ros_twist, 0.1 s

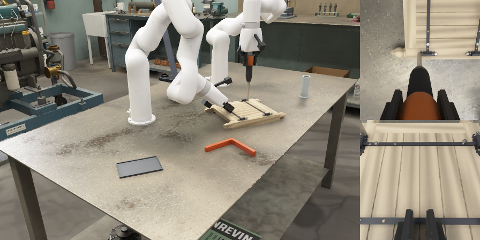R 374 -96 58, 38 65 -66, 86 -51 0, 14. L 372 97 229, 2 -2 -100, -52 -86 1, 37. Camera 1088 -1303 596, -58 71 -39, 78 62 -3

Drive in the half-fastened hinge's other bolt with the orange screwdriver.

right_twist: {linear: {x: 0.000, y: 0.000, z: 0.000}, angular: {x: 0.00, y: 0.00, z: 0.00}}
right_gripper: {position: 0.014}
left_twist: {linear: {x: 0.000, y: 0.000, z: -0.010}, angular: {x: 0.00, y: 0.00, z: 0.00}}
left_gripper: {position: 0.000}
